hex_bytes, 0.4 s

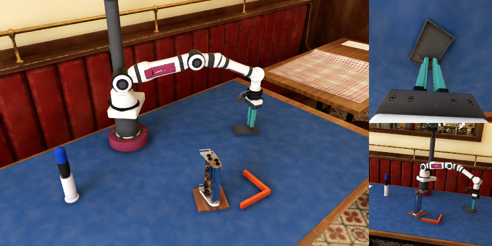R 307 777 1258, 0 100 0, -40 0 92, 10. Camera 804, 0 52 85, 100 0 0

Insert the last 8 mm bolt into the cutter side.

8037FF86E800800800DFF
